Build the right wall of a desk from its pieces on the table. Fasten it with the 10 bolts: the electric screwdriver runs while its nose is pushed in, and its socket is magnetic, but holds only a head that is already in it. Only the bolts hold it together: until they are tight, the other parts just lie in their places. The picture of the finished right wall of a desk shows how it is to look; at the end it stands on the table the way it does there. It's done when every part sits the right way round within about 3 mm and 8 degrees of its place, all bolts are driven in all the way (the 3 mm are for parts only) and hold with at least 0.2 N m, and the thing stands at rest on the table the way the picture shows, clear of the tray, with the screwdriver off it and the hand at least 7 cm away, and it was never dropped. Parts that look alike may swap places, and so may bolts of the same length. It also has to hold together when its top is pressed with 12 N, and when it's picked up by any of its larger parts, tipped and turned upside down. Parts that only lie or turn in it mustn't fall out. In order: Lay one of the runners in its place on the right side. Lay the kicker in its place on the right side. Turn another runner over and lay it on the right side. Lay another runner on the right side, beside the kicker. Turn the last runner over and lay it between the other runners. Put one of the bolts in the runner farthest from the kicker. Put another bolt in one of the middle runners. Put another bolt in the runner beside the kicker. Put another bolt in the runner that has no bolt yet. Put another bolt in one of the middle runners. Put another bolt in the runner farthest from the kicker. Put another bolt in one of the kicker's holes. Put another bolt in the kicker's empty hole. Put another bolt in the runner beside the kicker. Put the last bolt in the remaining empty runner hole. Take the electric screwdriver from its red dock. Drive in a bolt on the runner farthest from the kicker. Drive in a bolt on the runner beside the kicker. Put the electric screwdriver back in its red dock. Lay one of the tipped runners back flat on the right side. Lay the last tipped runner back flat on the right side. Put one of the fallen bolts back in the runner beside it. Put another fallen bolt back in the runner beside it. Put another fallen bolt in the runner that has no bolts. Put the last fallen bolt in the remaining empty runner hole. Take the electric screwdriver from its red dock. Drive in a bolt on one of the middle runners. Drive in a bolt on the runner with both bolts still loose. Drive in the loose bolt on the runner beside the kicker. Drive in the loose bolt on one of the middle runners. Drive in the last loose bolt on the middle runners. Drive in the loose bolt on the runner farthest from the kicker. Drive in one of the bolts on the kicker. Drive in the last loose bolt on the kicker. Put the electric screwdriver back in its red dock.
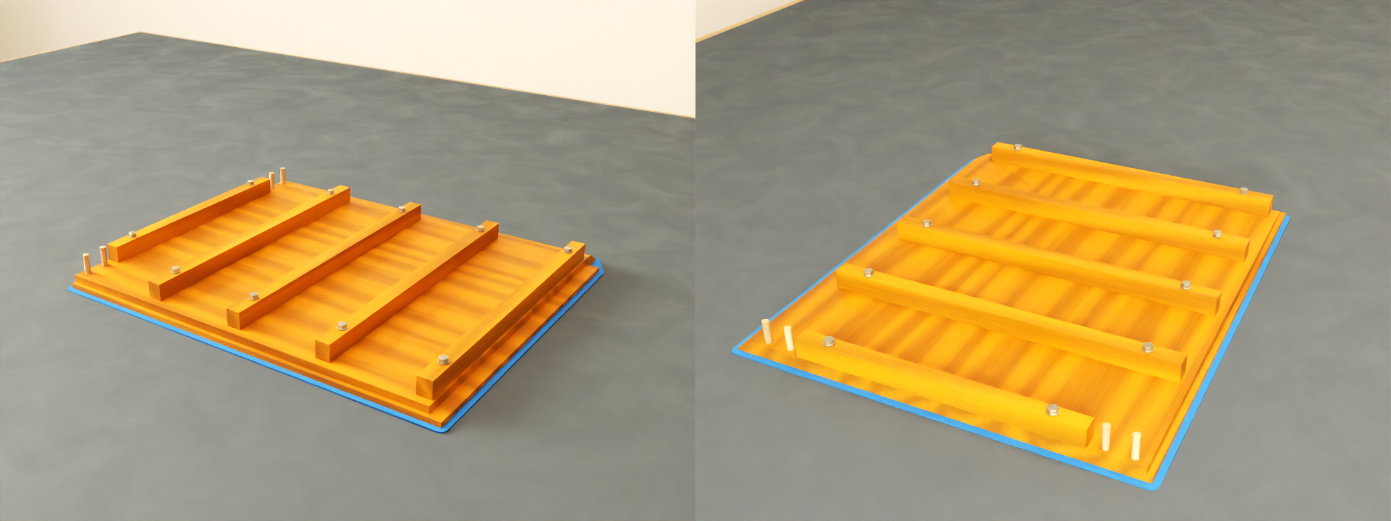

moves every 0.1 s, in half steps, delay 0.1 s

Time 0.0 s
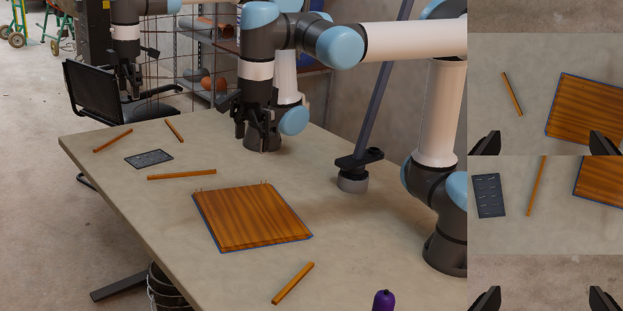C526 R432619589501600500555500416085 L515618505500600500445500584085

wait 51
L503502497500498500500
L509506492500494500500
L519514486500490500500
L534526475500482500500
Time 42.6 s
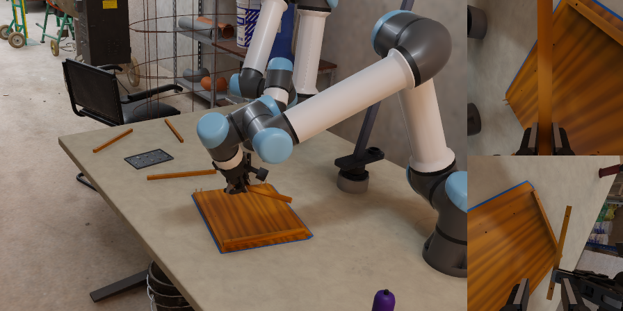C526 R530656574485571431485429431034 L515669554530578555464562431012

L475488535513468497500
L478490533511472498500
L484492525510478499500
L489494518507484502500
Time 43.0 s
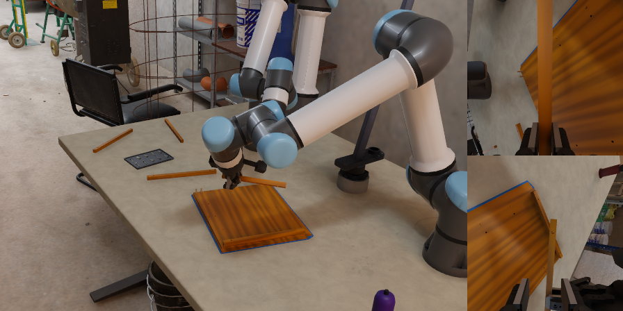C526 R530656574485571431485429431034 L510667562519572567482569430012

L494496508504492502500
hold
hold
hold
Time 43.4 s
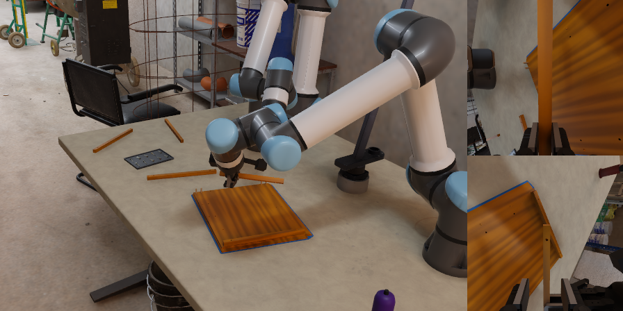C526 R530656574485571431485429431034 L509666563515570569485571431012

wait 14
R499504496
R496510490
R490520482
R485526474
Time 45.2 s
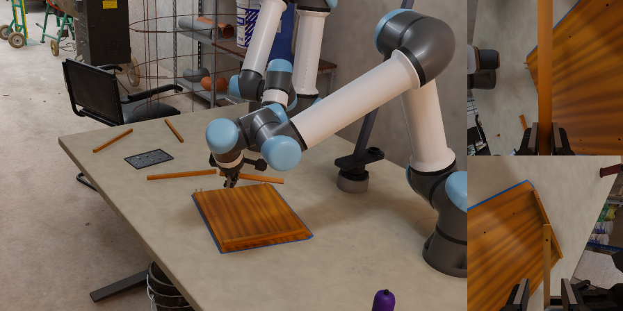C526 R530657572485571431485430431034 L509666563515570569485571431012

R483532469
R484534466500500500497
R488530471
R493520480
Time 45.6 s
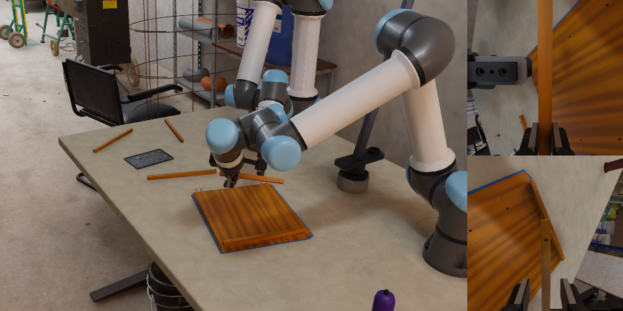C526 R526664565485572432485430430031 L509666563515570569485571431012

R497510487
R498504494
hold
R500502500
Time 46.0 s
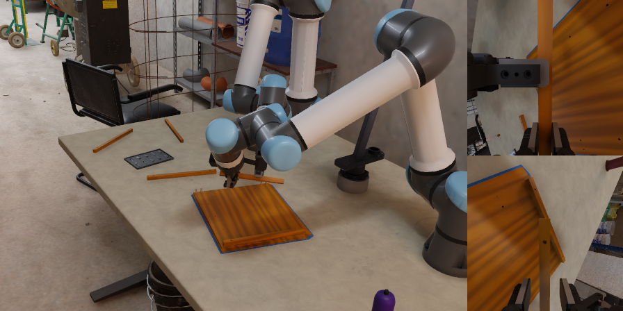C526 R525666563485571431485430430031 L509666563515570569485571431012

hold
hold
R500500500500500500469
hold
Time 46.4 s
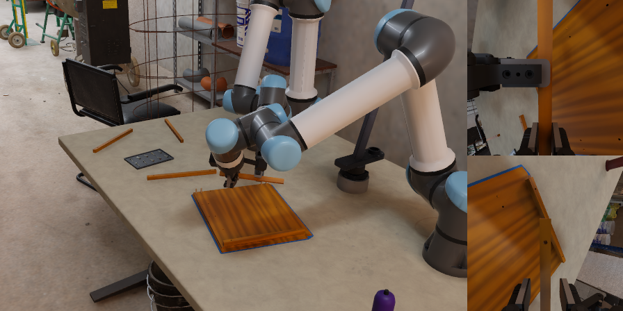C526 R525667563485571431485430430030 L509666563515570569485571431012

hold
hold
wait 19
L500500500500498500524
hold
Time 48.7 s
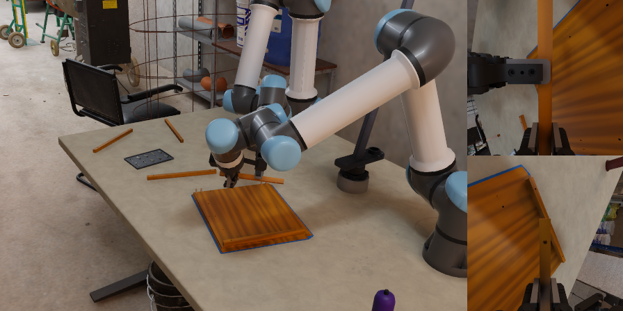C526 R525667563485571431485430430009 L509666563515570569485571431012

hold
hold
hold
hold
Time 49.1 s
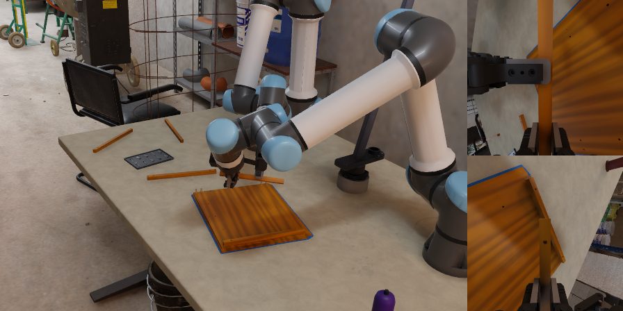C526 R525667563485571431485430430009 L509666563515570570486571431017

hold
L499496496
L498490489
L496478474
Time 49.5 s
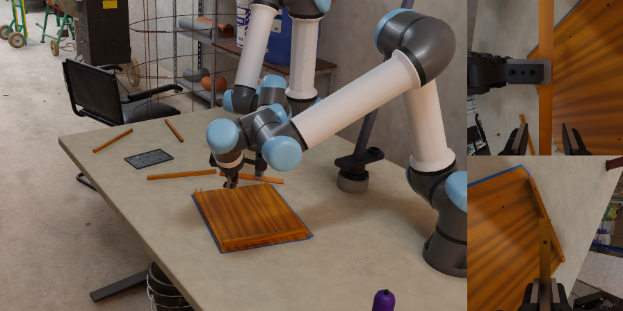C526 R525667563485571431485430430009 L509666563514570570486571431036

L494466463497502500505
R498498504501498499500 L502464451496504501500
R495498510506496498500 L515470441493508501500
R492498521511492498500 L531482432486512502503
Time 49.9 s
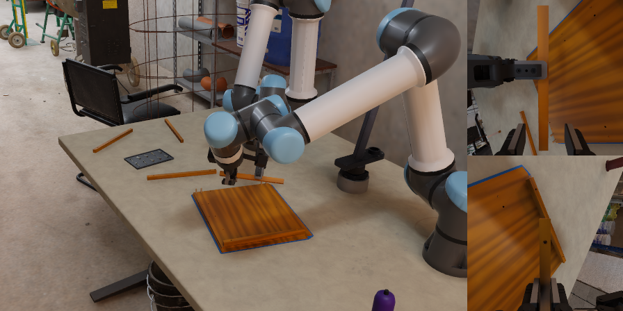C526 R525666563486571431485430430009 L508660555515572568485570430041

R488496532519488497500 L548496428480516504510
R486494539524484497500 L560506426474520507500
R485494543530482498500 L566510423473522508507
R485494546531480499500 L568512426473524508500
